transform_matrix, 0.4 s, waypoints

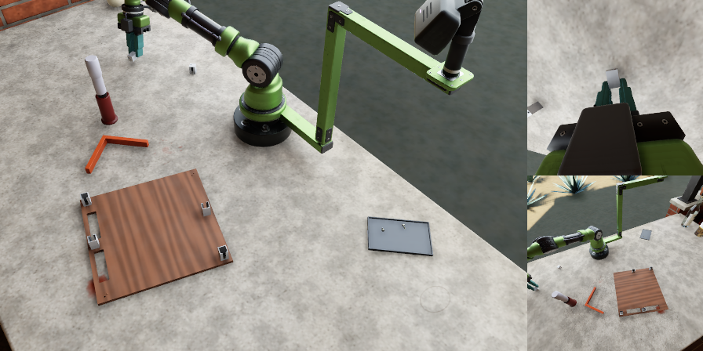R 130 -525 37, 22 15 -96, 44 -90 -4, 18. Camera 659 857 970, -41 -54 -74, -79 61 0
matrix: 0.870 0.441 0.220 0.130 0.415 -0.897 0.153 -0.525 0.265 -0.042 -0.963 0.037; gripper: 0.018

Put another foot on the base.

matrix: 0.973 0.054 0.223 0.170 -0.022 -0.945 0.328 -0.420 0.229 -0.324 -0.918 0.068; gripper: 0.000
